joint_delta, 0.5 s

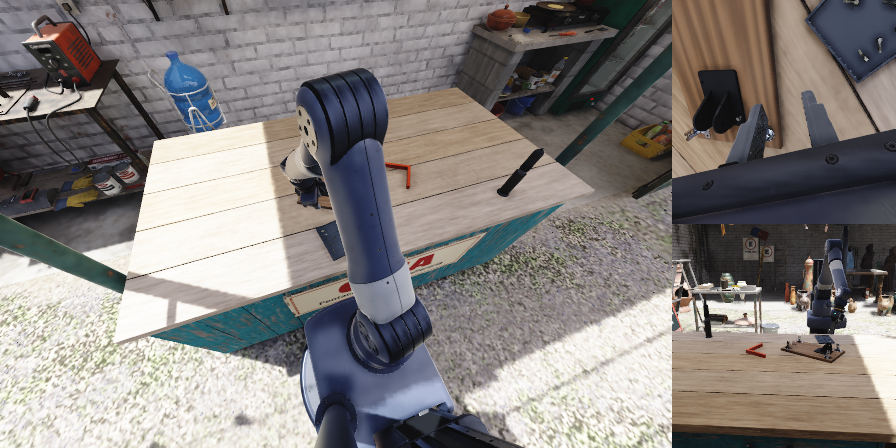R joints -12 39 93 -26 41 -41, 532 31 850, 20 -25 -95, -92 30 -27, 36. Torso joints 455. Base. Camera 9 131 1469, 54 -18 -82, -31 -95 0

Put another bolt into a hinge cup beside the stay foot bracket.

R426500569289529589500 B500500500
